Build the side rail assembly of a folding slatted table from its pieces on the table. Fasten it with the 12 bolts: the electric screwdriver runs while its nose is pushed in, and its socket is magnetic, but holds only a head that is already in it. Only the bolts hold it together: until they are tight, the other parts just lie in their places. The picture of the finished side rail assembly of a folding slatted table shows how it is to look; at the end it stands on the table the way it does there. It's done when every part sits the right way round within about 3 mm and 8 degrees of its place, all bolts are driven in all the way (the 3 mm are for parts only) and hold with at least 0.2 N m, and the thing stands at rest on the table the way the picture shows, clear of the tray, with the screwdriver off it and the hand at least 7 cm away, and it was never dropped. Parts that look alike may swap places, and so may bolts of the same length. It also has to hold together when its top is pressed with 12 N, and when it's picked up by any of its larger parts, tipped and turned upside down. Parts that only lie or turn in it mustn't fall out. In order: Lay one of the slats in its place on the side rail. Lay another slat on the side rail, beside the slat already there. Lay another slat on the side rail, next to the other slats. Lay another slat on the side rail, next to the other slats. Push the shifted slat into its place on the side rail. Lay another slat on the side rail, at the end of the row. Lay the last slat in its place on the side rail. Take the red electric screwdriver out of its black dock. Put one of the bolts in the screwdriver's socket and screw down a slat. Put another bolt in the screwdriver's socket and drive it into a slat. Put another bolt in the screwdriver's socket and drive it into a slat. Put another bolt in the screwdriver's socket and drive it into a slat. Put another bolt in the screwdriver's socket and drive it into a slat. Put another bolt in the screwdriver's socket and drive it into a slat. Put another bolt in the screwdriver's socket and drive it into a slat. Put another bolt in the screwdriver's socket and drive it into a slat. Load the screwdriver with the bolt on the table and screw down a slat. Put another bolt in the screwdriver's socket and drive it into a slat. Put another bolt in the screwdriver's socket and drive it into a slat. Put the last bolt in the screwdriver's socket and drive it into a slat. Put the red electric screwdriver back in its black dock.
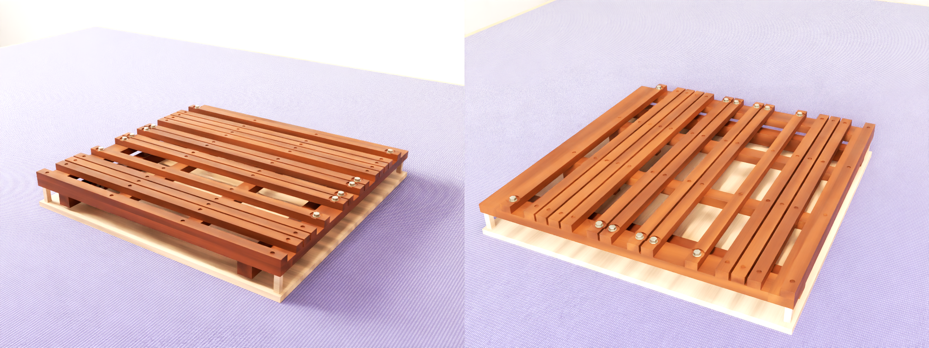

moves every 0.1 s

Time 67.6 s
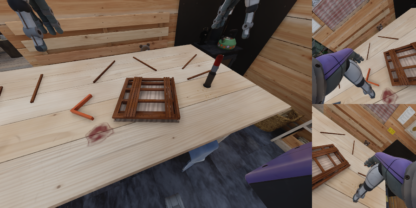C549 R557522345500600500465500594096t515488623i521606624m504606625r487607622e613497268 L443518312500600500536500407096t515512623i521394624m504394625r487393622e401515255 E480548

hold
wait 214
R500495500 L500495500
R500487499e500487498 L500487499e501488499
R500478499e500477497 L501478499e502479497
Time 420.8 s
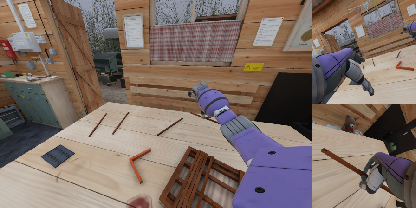C526 R580599390495596474591515539001t518535606i519557607m506545563r490543556e571563320 L397574266529579554501556417089t515504625i523400626m506399625r490459566e410584161 E462526

R482496492494494505500 L516496511509509506500t501472502i499512502m500514500
R483496493495495504500 L517496512509509506500t502463496i499518502m500518499r500500497
R485496493495495504500e500497501 L517497513508508507500t501478495i499512500m500511499r500500497
R485496493495495505500e506489501 L517497513508508507500t499520498i501499498m500497501r500500502
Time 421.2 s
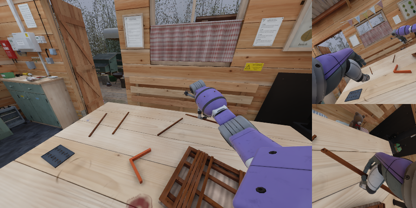C526 R572597387492594466586524545001t518535606i519557607m506545563r490543556e570563320 L404572271529575560485565426030t516464625i522419629m506419625r490459562e411589167 E462526

R486496493495496505500e510485501 L516496512508508507500t499522500i501501497m500500501r500500504
R487496494495496505500e508486501 L516496511508508507500t499525500i501495498m500495500
R485496493495495505500e506487501 L517496511509508507500t500506499i501501499m500502500r500500502
R483495492495494505500e505486501 L516496512509508507500t500506500i500496500m500497500
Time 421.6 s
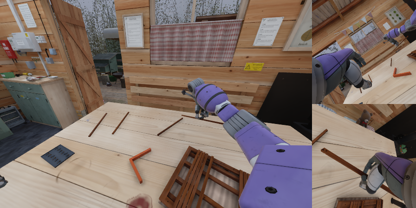C526 R566595383488590458581533548001t518535606i519557607m506545563r490543556e573557321 L411570276529570566470571437059t515490625i523416626m506416625r490459566e412593173 E462526

R480495491494494506500e504486501 L517497512508508507500t500501500i500500499m500501500
R477495489493494508500e503486502 L516497512508508508500m500500499
R474493488492493509500e501487502 L516496512508507508500t500496500i500503500m500503500
R470492486491491511500e499487503 L517495512508507508500t500493499m500504499
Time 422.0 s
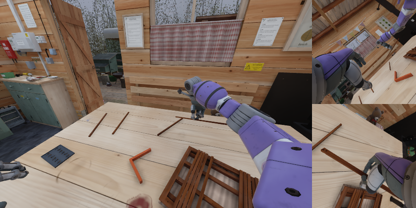C526 R556593378484584449572545552001t518535606i519557607m506545563r490543556e575552322 L418568282529565570455574450059t515491625i523416625m506416625r490460566e413596181 E462526

R466492485491490513500e497489503 L516495512508507508500t501483498i500508500m500509499r500500497
R462491482490490514500e496490503 L516495512508507508500t502469494i499515498m500515497
R457490479489490516500e494492504 L517496512509507508500t502470492i499517497m499516496r500500497
R455489478488489518500t501507497e492495504 L517496512508506508500t499509501i500499500m500498501r500500503
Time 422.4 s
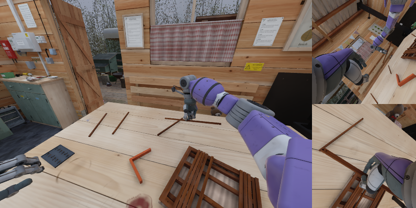C526 R540589370477572435554565553001t518535606i519557607m506545563r490543556e573548323 L425566287529560575442573464016t517462620i523431624m506431622r490460563e413597188 E462526

R453488477488489520500 L517495512508506509500t498518505i501496502m500495503r500500503
R454490478488490521500e491497504 L516496512508506509500t498519505i501494502
R453491477488491521500e492496504 L516496512508506509500t500503501m500499501
R451489475488492522500 L517496512508506509500t500499500i500502500m500503500
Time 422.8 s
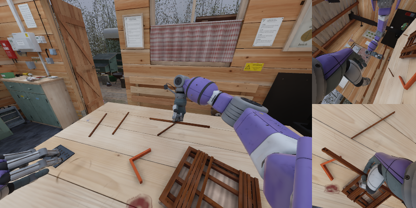C526 R520584360470552420524585546001t518535606i519557607m506545563r490543556e569546325 L432564292528554579430568478038t515479624i524426626m506426625r490460566e414598196 E462526

R451490474488493523500 L517496512508506509500t500496500i500505500m500505500
R451490475489494523500 L516496512508506509500t500493499i500503499m500503499
R451491477489495523500 L514498513507505508500t501483496i499507498m500506498r500500498
R451491478489497523500e488513501 L513499513506504506500t503473492i499512497m500511496r500500497
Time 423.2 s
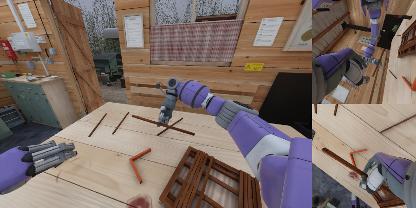C526 R500578349466527410491594532001t518535606i519557607m506545563r490543556e565551326 L439563298528549583420560492025t515471623i523431625m506431624r490460565e415598203 E462526

R451491477489498524500 L512500513505503505500t503477492m500511496
R452492476490499524500 L510502512504502504500t502484494i499509498m500509497r500500497
R452493475489500524500 L508503511502501503500t498520507i501494503m500494504r500500503
R452491474489501524500 L506503510501501502500
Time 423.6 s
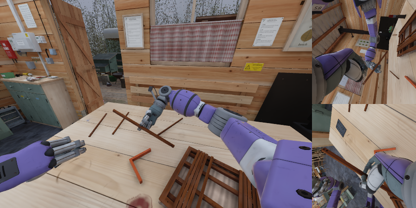C526 R479574339463501407458589517001t518535606i519557607m506545563r490543556e560559325 L444563303528546584416555498000t517453618i523440623m506441622r490460563e416598208 E462526

R452490475490503524500 L504504510501500501500t498520506i501494502
R450490473490504524500e486526494 L503505509
R452491474490505523500 L503505508
R456491477490505520500 L502504508
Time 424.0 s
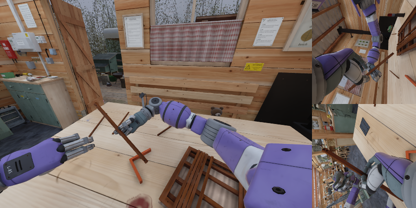C526 R459569328464475410431572508001t518535606i519557607m506545563r490543556e553569323 L445565307528545585416554499023t515472624i524434625m506433626r490460566e418599211 E462526

R461492481491505518500 L502504508
R472495487494504513500 L503504508
R482498491496503508500 L504505508
R492499497498502503500 L503504508
